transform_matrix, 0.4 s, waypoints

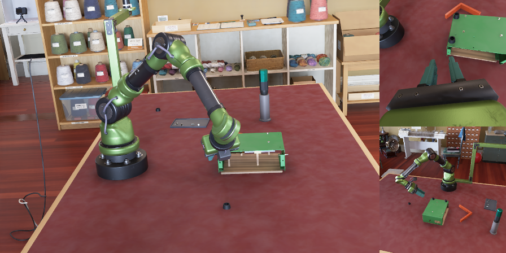R 321 -161 109, -16 76 -63, 96 28 9, 32. Camera 380 -1506 680, -9 94 -34, 99 7 -8
matrix: -0.243 0.957 -0.160 0.321 0.589 0.276 0.760 -0.161 0.771 0.090 -0.630 0.109; gripper: 0.032

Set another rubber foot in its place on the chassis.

matrix: -0.415 0.893 -0.174 0.332 0.788 0.449 0.422 -0.246 0.455 0.038 -0.890 0.074
